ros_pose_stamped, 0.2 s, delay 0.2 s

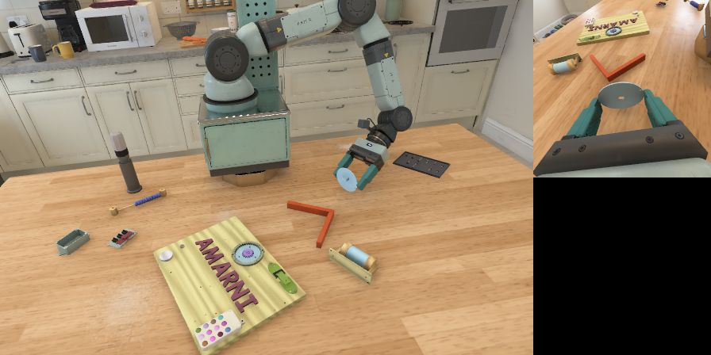R 205 272 58, 43 -72 -54, -86 -51 -1, 74. Camera 945 -31 575, -84 8 -54, 13 99 -7
pose: {position: {x: 0.2051, y: 0.2724, z: 0.0578}, orientation: {x: 0.762, y: -0.438, z: 0.415, w: 0.235}}
gripper: {position: 0.0737}

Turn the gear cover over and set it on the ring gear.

pose: {position: {x: 0.2365, y: 0.2452, z: 0.0474}, orientation: {x: 0.697, y: -0.452, z: 0.468, w: 0.302}}
gripper: {position: 0.0720}
